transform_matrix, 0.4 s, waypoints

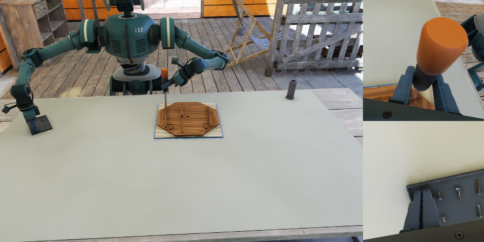R 465 -454 16, 0 1 -100, -85 -52 0, 2. L 322 190 159, -28 -76 -59, -94 35 -1, 29. Base. Camera 1610 221 793, -83 3 -55, 5 100 -1
right matrix: 0.519 -0.855 -0.002 0.465 -0.855 -0.519 0.006 -0.454 -0.006 -0.001 -1.000 0.016; gripper: 0.002
left matrix: -0.207 -0.939 -0.276 0.322 -0.551 0.345 -0.760 0.190 0.808 -0.005 -0.589 0.159; gripper: 0.029
base: 0.000 0.000 0.000

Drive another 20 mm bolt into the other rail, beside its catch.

right matrix: 0.519 -0.855 -0.003 0.466 -0.855 -0.519 0.005 -0.454 -0.006 0.000 -1.000 0.015; gripper: 0.000
left matrix: -0.206 -0.937 -0.281 0.324 -0.553 0.349 -0.756 0.187 0.807 0.000 -0.590 0.155; gripper: 0.000
